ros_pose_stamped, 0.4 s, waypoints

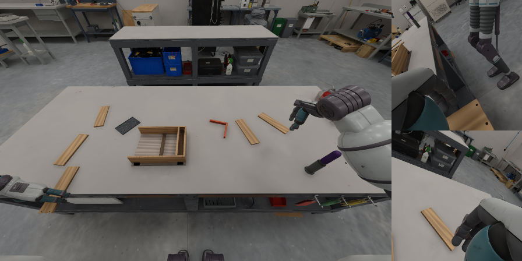R 617 -478 239, 5 -2 -100, 88 -47 5, 43, tips 21 27 153, 30 89 155, 5 90 154. L 327 684 17, 0 -1 -100, -1 100 -1, 88, tips 22 -4 153, 30 -112 154, 6 -112 154. Base. Head 0 50. Camera 180 0 703, 64 0 -77, 0 -100 0
right_pose: {position: {x: 0.6168, y: -0.4778, z: 0.2393}, orientation: {x: 0.857, y: 0.514, z: 0.018, w: 0.021}}
right_gripper: {position: 0.0426}
right_thumb: {thumb_x: 0.0210, thumb_y: 0.0265, thumb_z: 0.1532}
right_index: {index_x: 0.0300, index_y: 0.0894, index_z: 0.1549}
right_middle: {middle_x: 0.0054, middle_y: 0.0897, middle_z: 0.1544}
left_pose: {position: {x: 0.3270, y: 0.6838, z: 0.0168}, orientation: {x: 0.004, y: -1.000, z: 0.006, w: 0.000}}
left_gripper: {position: 0.0879}
left_thumb: {thumb_x: 0.0218, thumb_y: -0.0041, thumb_z: 0.1531}
left_index: {index_x: 0.0297, index_y: -0.1124, index_z: 0.1545}
left_middle: {middle_x: 0.0059, middle_y: -0.1124, middle_z: 0.1543}
base: {forward: 0.0000, left: 0.0000, turn_left: 0.000}
head: {pan: -0.001, tilt: 0.874}

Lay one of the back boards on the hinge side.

right_pose: {position: {x: 0.6164, y: -0.4779, z: 0.2395}, orientation: {x: 0.857, y: 0.514, z: 0.018, w: 0.021}}
right_gripper: {position: 0.0424}
right_thumb: {thumb_x: 0.0212, thumb_y: 0.0264, thumb_z: 0.1532}
right_index: {index_x: 0.0299, index_y: 0.0887, index_z: 0.1549}
left_pose: {position: {x: 0.3270, y: 0.6838, z: 0.0123}, orientation: {x: 0.004, y: -1.000, z: 0.005, w: 0.000}}
left_gripper: {position: 0.0884}
left_thumb: {thumb_x: 0.0217, thumb_y: -0.0041, thumb_z: 0.1530}
left_index: {index_x: 0.0302, index_y: -0.1123, index_z: 0.1543}
left_middle: {middle_x: 0.0061, middle_y: -0.1127, middle_z: 0.1540}
